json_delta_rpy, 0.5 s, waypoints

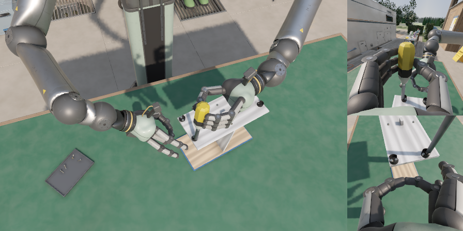R 549 -115 944, 12 78 -61, 99 -6 13, 0, tips 0 -8 128, 23 77 145, 0 4 130, -23 78 145. L 608 -54 1112, 26 -97 1, -97 -26 -1, 27, tips 0 24 144, 23 -21 146, 0 -20 146, -23 -20 147. Base. Camera 863 -233 1634, -46 18 -87, 33 94 2

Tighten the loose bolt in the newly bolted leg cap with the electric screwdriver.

{"right": {"position": {"x": -0.2, "y": 0.0, "z": -0.1}, "thumb": {"thumb_x": 0.0, "thumb_y": 3.9, "thumb_z": -2.1}, "index": {"index_x": 0.0, "index_y": -0.1, "index_z": 0.6}, "middle": {"middle_x": 0.0, "middle_y": -7.5, "middle_z": -4.3}, "ring": {"ring_x": 0.0, "ring_y": 0.5, "ring_z": -0.1}}, "left": {"position": {"x": 0.0, "y": 0.3, "z": -4.1}, "rotation": {"roll": -0.1, "pitch": 0.0, "yaw": 0.0}, "grip": 0.10, "thumb": {"thumb_x": 0.0, "thumb_y": -24.8, "thumb_z": -10.4}, "index": {"index_x": 0.0, "index_y": 14.1, "index_z": -5.0}, "middle": {"middle_x": 0.0, "middle_y": 12.6, "middle_z": -4.5}, "ring": {"ring_x": 0.0, "ring_y": 13.6, "ring_z": -4.3}}}
